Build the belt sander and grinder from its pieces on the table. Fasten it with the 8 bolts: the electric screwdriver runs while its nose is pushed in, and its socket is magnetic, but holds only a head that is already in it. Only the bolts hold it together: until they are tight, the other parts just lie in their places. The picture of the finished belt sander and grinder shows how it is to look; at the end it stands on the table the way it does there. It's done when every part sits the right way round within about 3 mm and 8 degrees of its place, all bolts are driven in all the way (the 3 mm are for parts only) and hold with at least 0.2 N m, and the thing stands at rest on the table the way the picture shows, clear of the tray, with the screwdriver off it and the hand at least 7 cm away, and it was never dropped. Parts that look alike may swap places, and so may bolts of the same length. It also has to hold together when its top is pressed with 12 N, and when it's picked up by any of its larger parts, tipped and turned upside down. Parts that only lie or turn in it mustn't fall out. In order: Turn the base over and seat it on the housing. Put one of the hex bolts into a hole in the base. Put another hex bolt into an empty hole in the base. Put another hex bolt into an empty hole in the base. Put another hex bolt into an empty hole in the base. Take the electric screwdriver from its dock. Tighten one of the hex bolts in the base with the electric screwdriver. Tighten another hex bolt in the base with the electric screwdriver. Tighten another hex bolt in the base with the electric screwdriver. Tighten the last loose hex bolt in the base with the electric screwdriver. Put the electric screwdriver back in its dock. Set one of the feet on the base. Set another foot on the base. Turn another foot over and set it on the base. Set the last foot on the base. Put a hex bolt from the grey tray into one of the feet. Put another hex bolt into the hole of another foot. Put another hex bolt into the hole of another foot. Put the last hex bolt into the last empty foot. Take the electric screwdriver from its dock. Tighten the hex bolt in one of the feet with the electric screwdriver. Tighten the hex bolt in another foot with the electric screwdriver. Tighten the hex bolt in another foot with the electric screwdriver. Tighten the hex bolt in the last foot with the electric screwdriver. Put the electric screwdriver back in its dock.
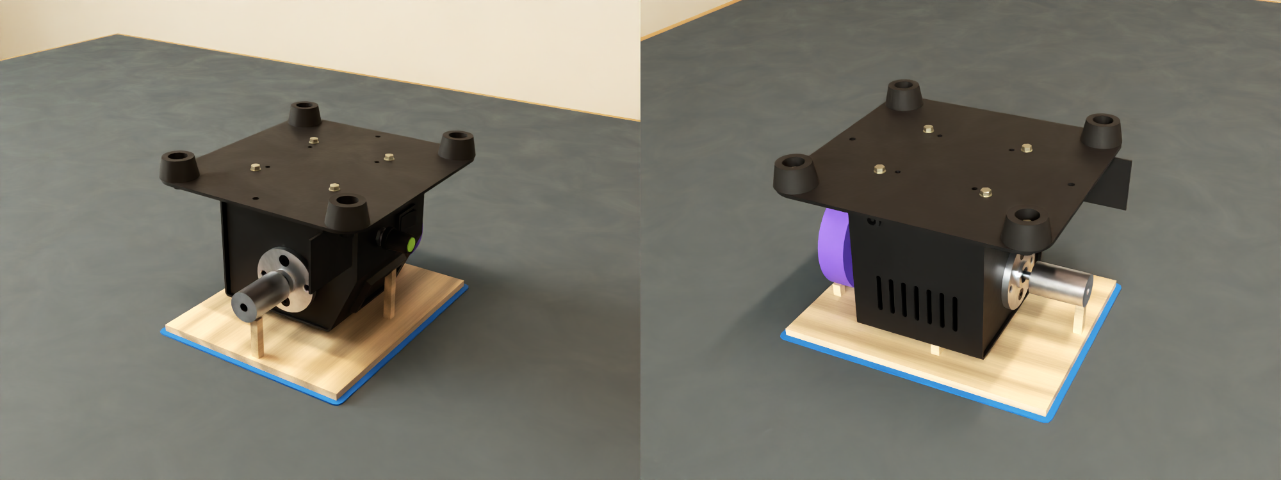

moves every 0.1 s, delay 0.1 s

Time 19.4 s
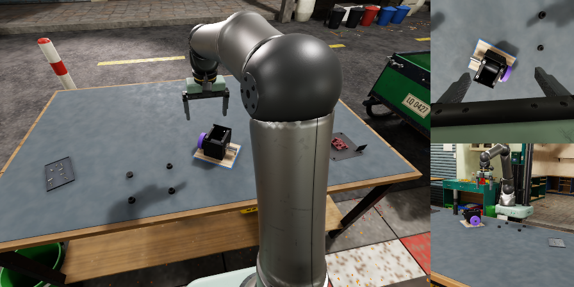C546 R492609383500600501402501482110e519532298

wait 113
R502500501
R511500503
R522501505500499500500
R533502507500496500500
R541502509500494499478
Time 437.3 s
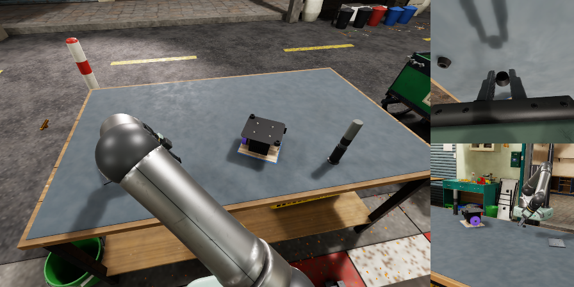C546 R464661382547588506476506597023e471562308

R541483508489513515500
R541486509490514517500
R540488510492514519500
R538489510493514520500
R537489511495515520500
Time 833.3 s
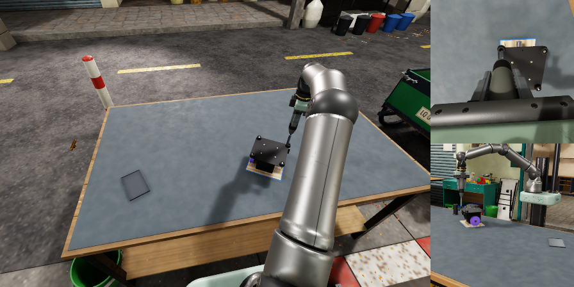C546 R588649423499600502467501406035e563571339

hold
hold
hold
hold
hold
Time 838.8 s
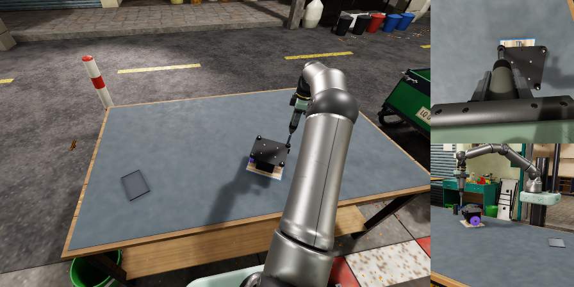C546 R588648423499600501466501406035e563571338

hold
hold
hold
hold
hold
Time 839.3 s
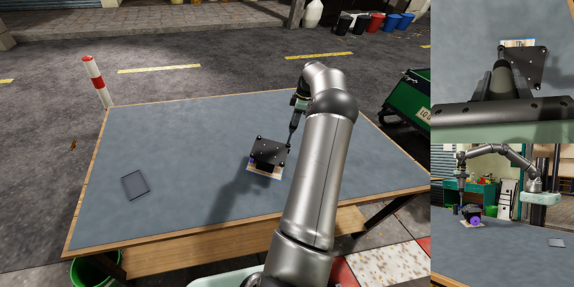C546 R588648423499600501466501406035e563571338

hold
hold
hold
hold
hold
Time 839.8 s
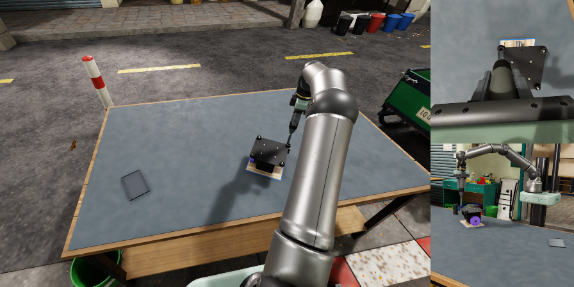C546 R588648423499600501467501406035e563571338

hold
hold
hold
hold
hold
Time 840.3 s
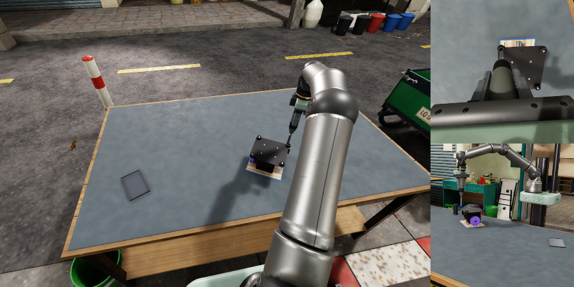C546 R588648423499600501466501406035e563571338

hold
hold
hold
hold
hold
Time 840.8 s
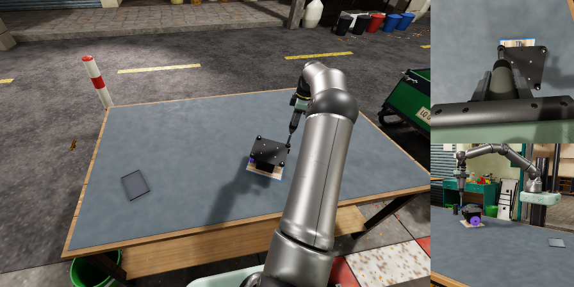C546 R588648423499600501466501406035e563571338

hold
hold
hold
hold
hold
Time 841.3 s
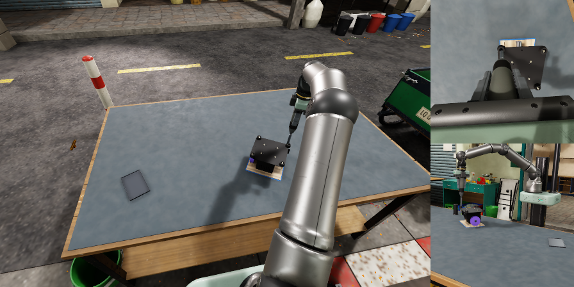C546 R588648423499600501466501406035e563571338

hold
hold
hold
hold
hold
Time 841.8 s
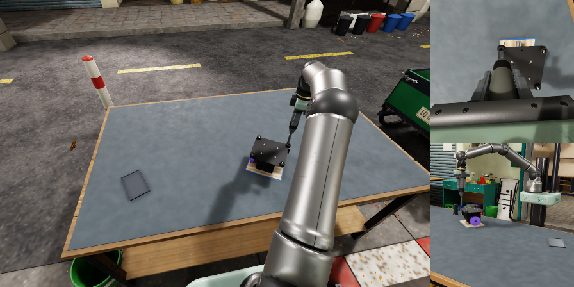C546 R588648423499600501466501406035e563571338

hold
hold
hold
hold
hold
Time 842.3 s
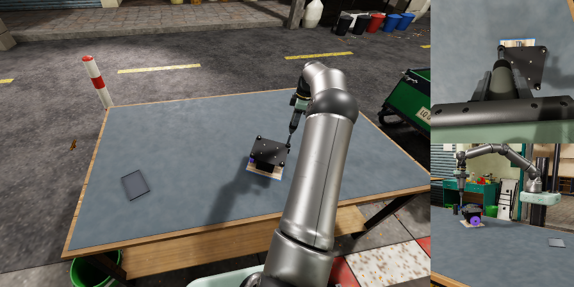C546 R588648423499600501466501406035e563571338

hold
hold
hold
hold
hold
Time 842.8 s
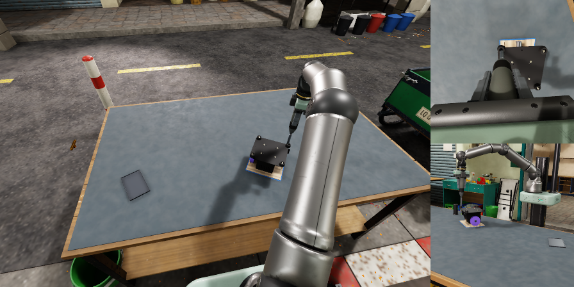C546 R588648423499600501466501406035e563571338

hold
hold
hold
hold
hold
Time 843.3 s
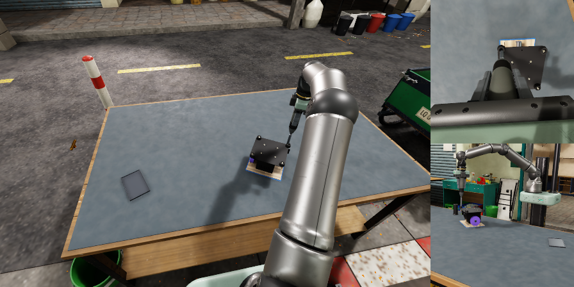C546 R588648423499600501466501406035e563571338

hold
hold
hold
hold
hold
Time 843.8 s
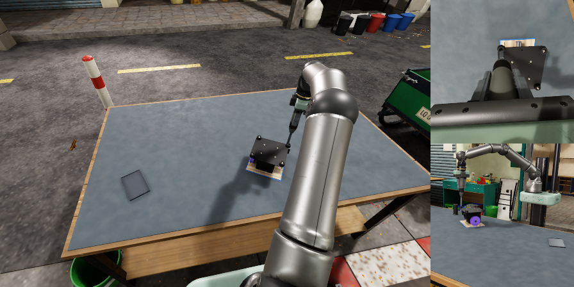C546 R588648423499600501466501406035e563571338

hold
hold
hold
hold
hold
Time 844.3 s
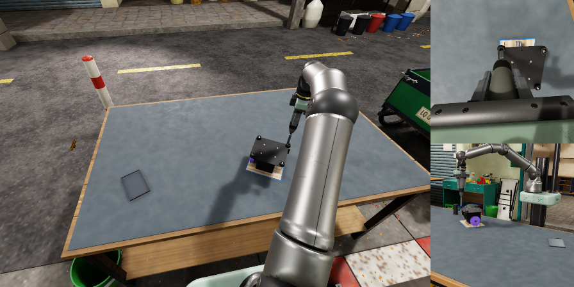C546 R588648423499600501466501406035e563571338

hold
hold
hold
hold
hold
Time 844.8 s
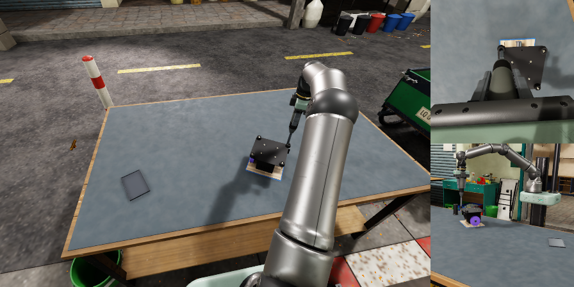C546 R588648423499600501466501406035e563571338

hold
hold
hold
R500498500
R500497500
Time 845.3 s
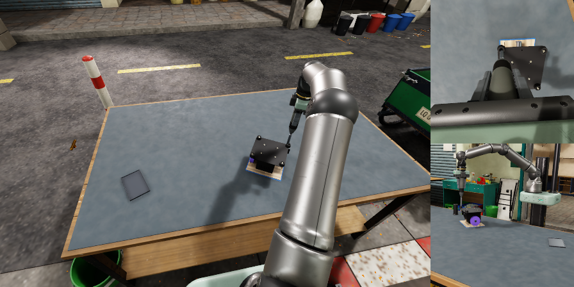C546 R588648423499600501466501406035e563571338

R500497500
hold
hold
R499499500500500501500
hold
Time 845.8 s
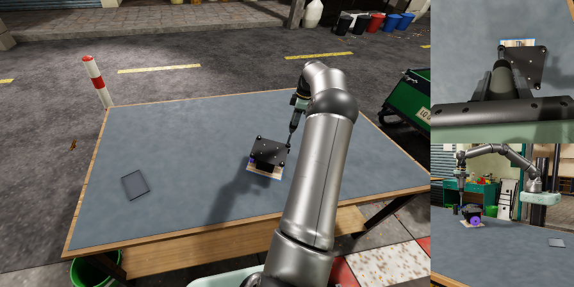C546 R588648423499600501467501406035e563571338

R500498500501500501500
R500498500
R500499500500500501500
hold
hold
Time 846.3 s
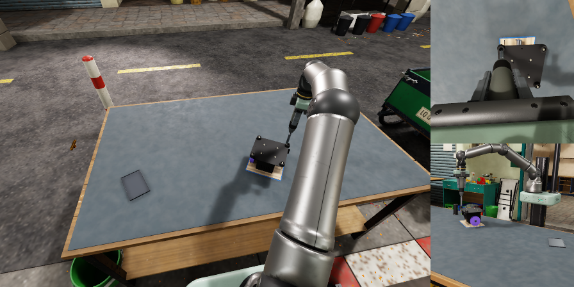C546 R588648423497600502467500406035e563571338

R499498500501500501500
hold
hold
hold
hold
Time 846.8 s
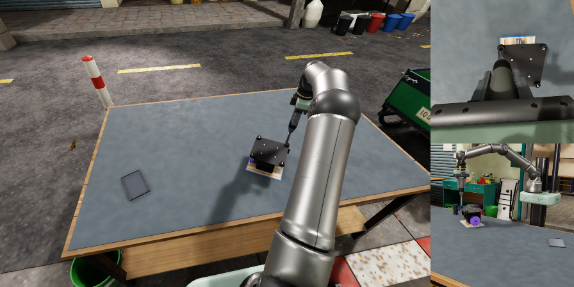C546 R587648423496600502467501406035e564571338

hold
hold
hold
hold
hold
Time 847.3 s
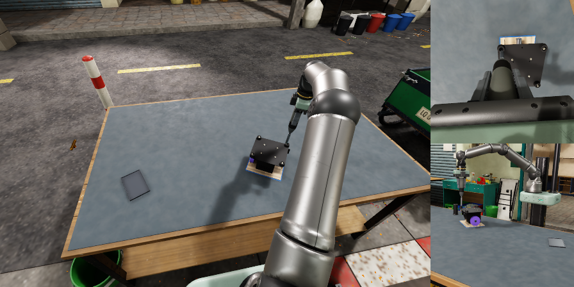C546 R587648423496600502467501406035e564571338

hold
hold
hold
hold
hold
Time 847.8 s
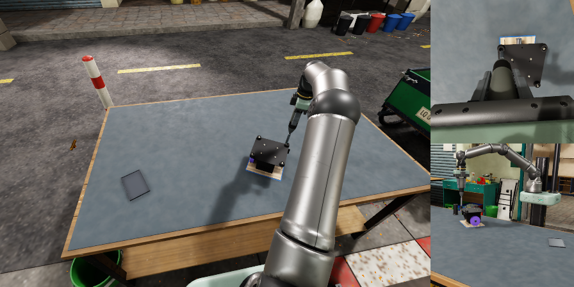C546 R587648423496600502467501406035e564571338

hold
hold
hold
hold
hold
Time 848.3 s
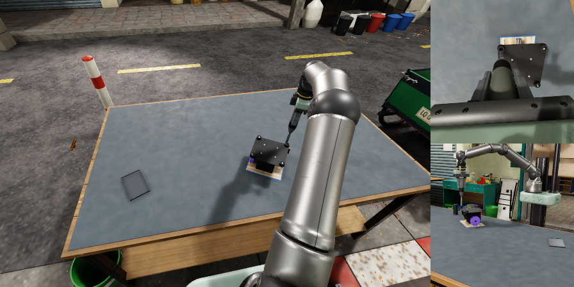C546 R587648423496600502467501406035e564571338

hold
hold
hold
hold
hold
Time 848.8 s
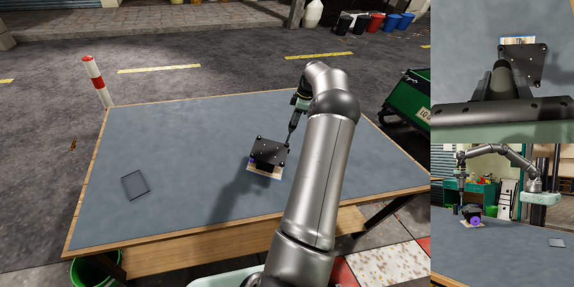C546 R587648423496600502467501406035e564571338

hold
hold
hold
hold
hold
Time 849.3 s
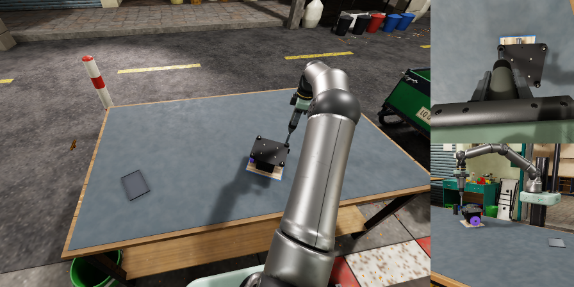C546 R587648423496600502467501406035e564571338

hold
hold
hold
hold
hold
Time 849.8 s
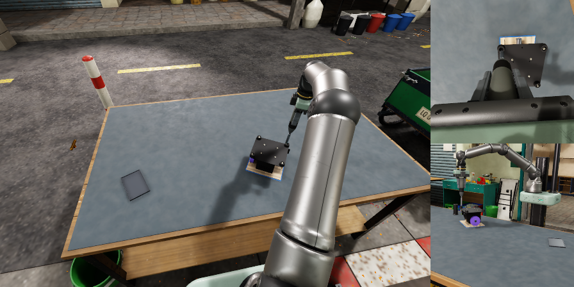C546 R587648423496600502467501406035e564571338

hold
hold
hold
hold
hold
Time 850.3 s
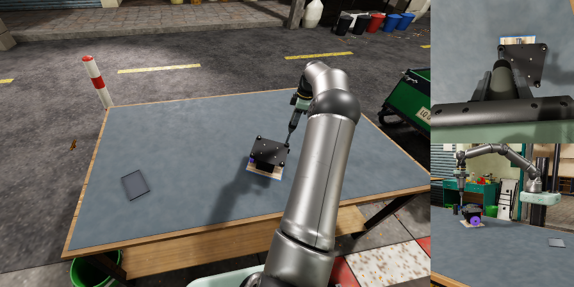C546 R587648423496600502467501406035e564571338

hold
hold
hold
hold
hold
